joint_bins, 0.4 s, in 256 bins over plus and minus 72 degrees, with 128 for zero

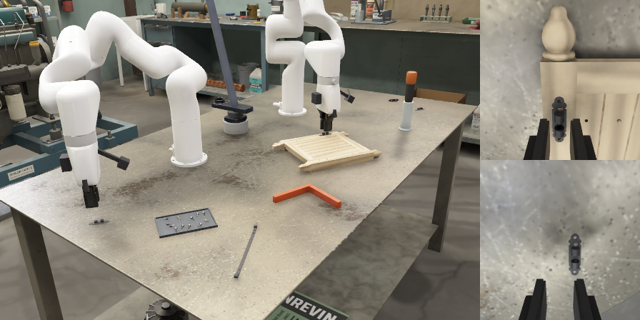R joints 22 -56 -95 129 -65 66 -85, 139 -762 73, 0 0 -100, 77 -64 0, 22. L joints 62 2 -23 144 1 34 -82, 363 79 74, 0 0 -100, 86 -52 0, 17. Camera 1088 -1303 596, -58 71 -39, 78 62 -3

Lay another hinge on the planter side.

128 128 128 128 128 128 128 64 127 126 127 128 127 130 128 48
